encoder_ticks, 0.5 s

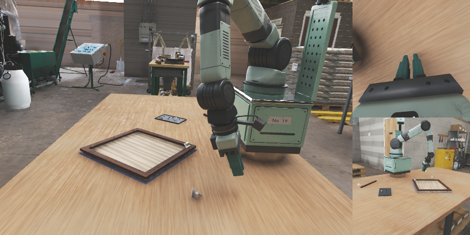R joints -36 52 19 118 2 28 67, 165 283 74, -38 -3 -92, 30 94 -16, 14. Camera 373 879 396, -4 -96 -29, -100 3 5
1634,2634,2263,3395,2072,2363,2814,14

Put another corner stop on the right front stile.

1458,2617,2201,3361,2190,2333,3053,14
